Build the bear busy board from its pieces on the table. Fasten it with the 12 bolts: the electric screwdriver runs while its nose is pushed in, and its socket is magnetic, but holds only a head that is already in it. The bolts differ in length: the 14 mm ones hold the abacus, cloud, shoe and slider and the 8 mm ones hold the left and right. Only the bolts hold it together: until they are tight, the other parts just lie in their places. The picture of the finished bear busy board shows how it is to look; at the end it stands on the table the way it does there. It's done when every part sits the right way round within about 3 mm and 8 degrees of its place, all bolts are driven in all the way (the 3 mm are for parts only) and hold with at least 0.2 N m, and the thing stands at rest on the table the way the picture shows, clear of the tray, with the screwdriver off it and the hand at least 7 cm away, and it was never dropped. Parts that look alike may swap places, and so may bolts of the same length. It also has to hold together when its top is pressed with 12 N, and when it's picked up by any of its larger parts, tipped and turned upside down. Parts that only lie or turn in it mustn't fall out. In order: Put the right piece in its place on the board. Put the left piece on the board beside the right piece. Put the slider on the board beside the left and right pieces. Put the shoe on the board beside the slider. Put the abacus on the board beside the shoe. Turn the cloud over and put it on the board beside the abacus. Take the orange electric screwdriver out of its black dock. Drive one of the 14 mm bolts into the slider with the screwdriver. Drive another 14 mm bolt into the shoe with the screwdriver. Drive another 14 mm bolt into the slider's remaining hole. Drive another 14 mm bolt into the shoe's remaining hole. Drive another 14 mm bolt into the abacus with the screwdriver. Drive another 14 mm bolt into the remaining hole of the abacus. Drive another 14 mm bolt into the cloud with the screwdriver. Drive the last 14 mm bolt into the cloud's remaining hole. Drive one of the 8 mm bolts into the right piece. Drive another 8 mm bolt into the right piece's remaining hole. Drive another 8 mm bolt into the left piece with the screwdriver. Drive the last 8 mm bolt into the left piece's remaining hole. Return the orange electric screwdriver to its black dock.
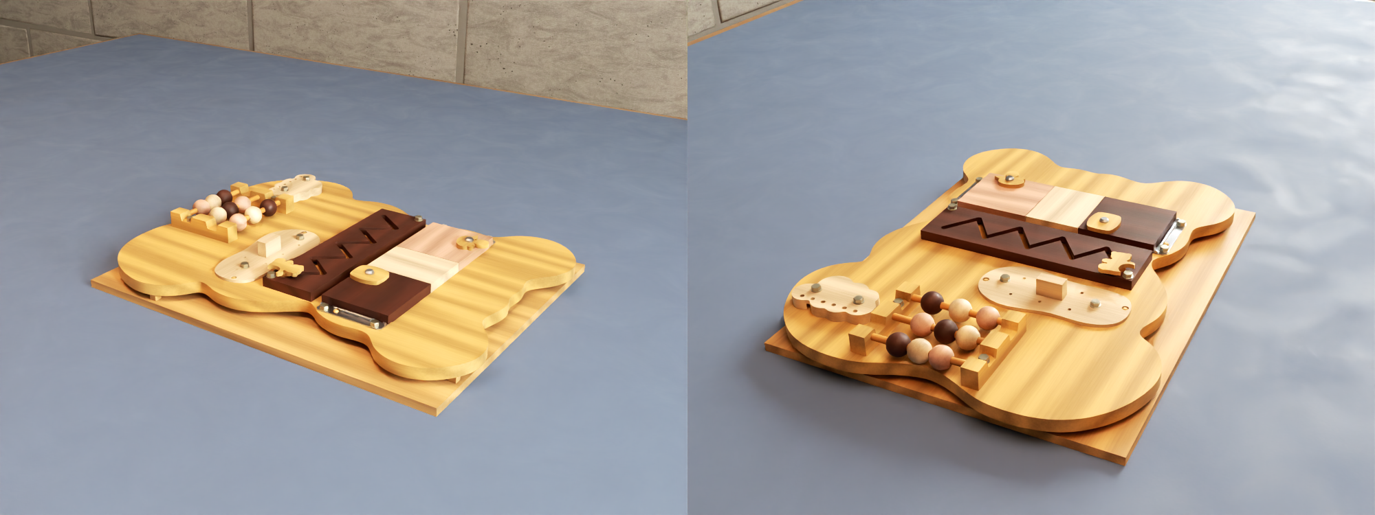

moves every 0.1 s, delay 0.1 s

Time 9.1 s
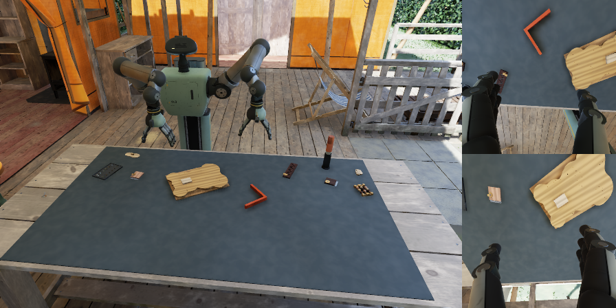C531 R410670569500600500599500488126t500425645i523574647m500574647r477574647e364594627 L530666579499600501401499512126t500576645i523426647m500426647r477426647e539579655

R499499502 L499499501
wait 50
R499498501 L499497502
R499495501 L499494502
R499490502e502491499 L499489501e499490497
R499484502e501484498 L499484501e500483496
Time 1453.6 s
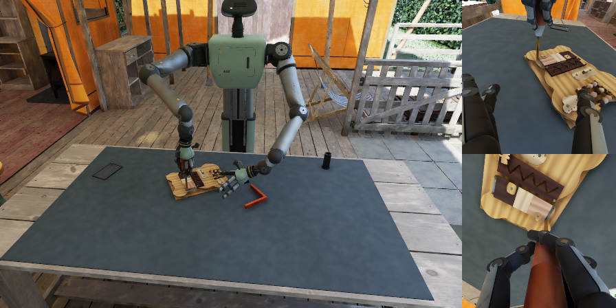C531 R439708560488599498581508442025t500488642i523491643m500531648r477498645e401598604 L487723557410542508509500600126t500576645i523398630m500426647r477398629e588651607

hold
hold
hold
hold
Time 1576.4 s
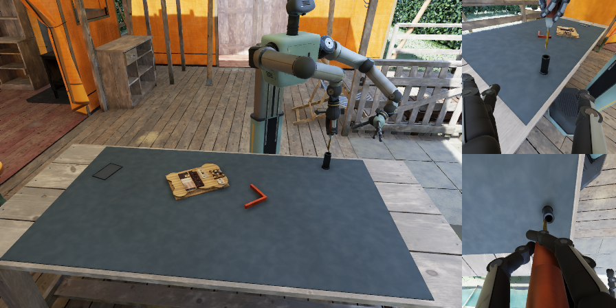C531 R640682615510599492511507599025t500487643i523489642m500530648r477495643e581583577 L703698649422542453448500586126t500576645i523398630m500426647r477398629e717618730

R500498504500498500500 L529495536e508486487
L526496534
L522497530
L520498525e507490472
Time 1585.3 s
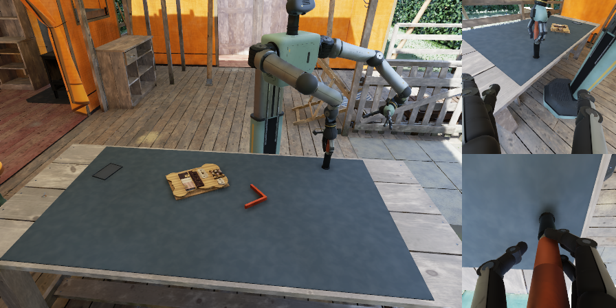C531 R641713616510599492507507599063t500467645i523532645m500548646r477534645e585603581 L728694677422542453449500586126t500576645i523398630m500426647r477398629e722607717

Rt500492500i500505502m500503501r500503502
Rt500496500i500493503m500497501r500492503
Rt500500501i500490503m500494501r500490503
R499499500t500501500i500493501m500495500r500493501
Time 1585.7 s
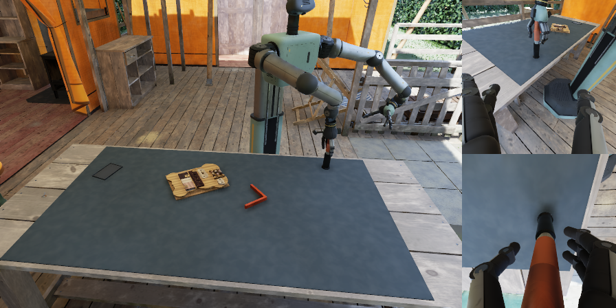C531 R641713616510599492507507599078t500458645i523544646m500553646r477544646e585603581 L728694677422542453449500586126t500576645i523398630m500426647r477398629e722607717

Rm500496500
R499495501m500496500
R498490501m500496500
R497483502
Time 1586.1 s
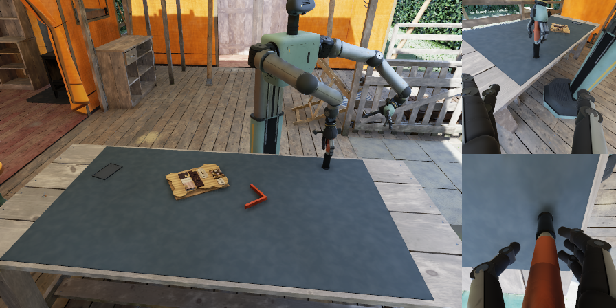C531 R641711616510599492507507599072t500459645i523539646m500549646r477539646e585602581 L728694677422542453449500586126t500576645i523398630m500426647r477398629e722607717

R496476503m500497500
R496470503m500497500
R495467503m500496500
R496466503
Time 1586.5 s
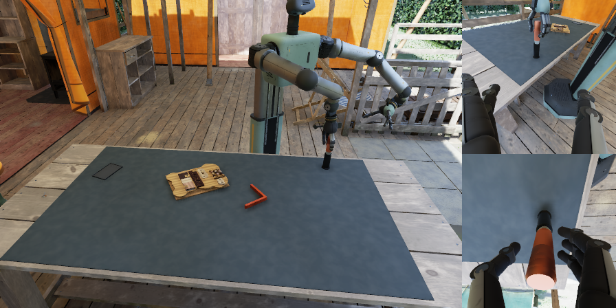C531 R640700617511599492507507599069t500459645i523539646m500545646r477539646e584595579 L728694677422542453449500586126t500576645i523398630m500426647r477398629e722607717

R497466503m500497500e499476498
R496468503m500497500
R496471502m500496500e499477500
R495477502e500477501
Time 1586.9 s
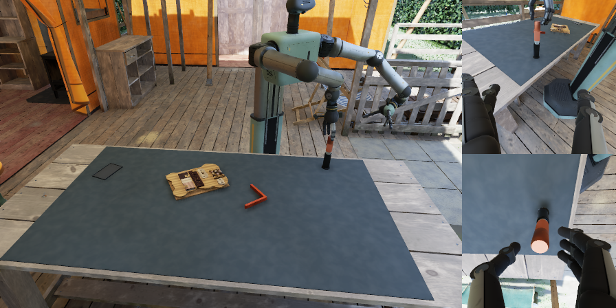C531 R639686618510599492507507599065t500459645i523539646m500542646r477539646e583584578 L728694677422542453449500586126t500576645i523398630m500426647r477398629e722607717

R496483502e500479502
R497491501
hold
hold
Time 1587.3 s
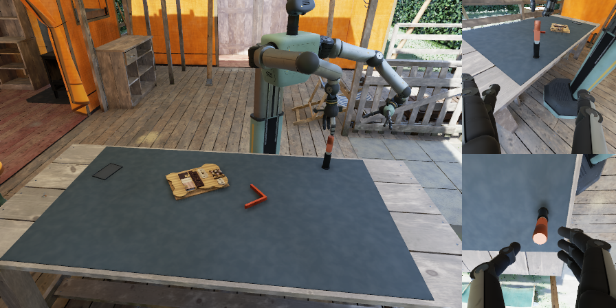C531 R638680619510599492507507599063t500459645i523539646m500539646r477539646e582579578 L728694677422542453449500586126t500576645i523398630m500426647r477398629e722607717

hold
hold
hold
hold
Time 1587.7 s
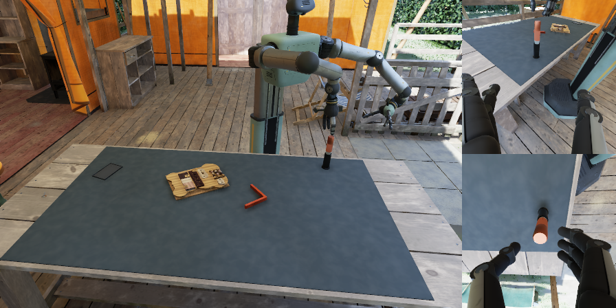C531 R638680619510599492507507599063t500459645i523539646m500539646r477539646e582579578 L728694677422542453449500586126t500576645i523398630m500426647r477398629e722607717

hold
hold
hold
hold
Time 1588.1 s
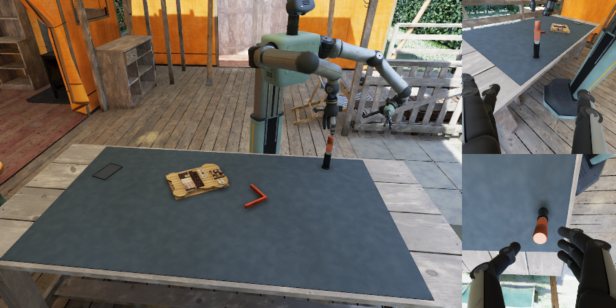C531 R638680619510599492507507599063t500459645i523539646m500539646r477539646e582579578 L728694677422542453449500586126t500576645i523398630m500426647r477398629e722607717

hold
hold
hold
hold
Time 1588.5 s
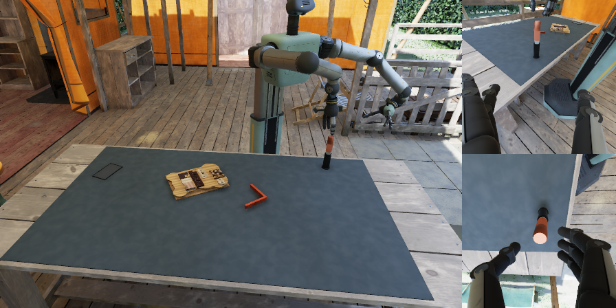C531 R638680619510599492507507599063t500459645i523539646m500539646r477539646e582579578 L728694677422542453449500586126t500576645i523398630m500426647r477398629e722607717

done
